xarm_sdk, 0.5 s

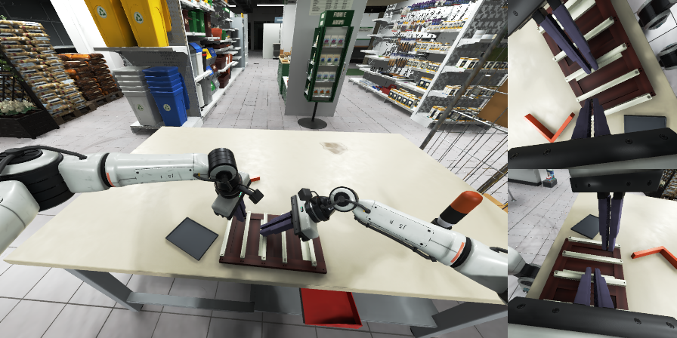R 471 -7 38, 2 75 -66, 100 -2 0, 7. L 505 73 57, 21 -10 -97, -91 35 -23, 6. Base. Head 4 38. Camera 155 6 534, 79 6 -61, 7 -100 0
right.set_servo_cartesian([470.8, -7.5, 38.0, 179.6, -48.9, 88.9])
right.set_gripper_position(48)
left.set_servo_cartesian([505.4, 72.6, 57.5, -166.8, -0.8, -111.5])
left.set_gripper_position(41)
base.move(0.0, 0.0, 0.0)
head.move(4.0, 37.9)

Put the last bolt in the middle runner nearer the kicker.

right.set_servo_cartesian([469.4, -8.8, 30.1, 180.0, -48.0, 88.7])
right.set_gripper_position(57)
left.set_servo_cartesian([536.7, 21.9, 63.4, -174.5, -16.7, -98.6])
left.set_gripper_position(1)
base.move(0.0, -0.1, 0.0)
head.move(3.9, 37.9)
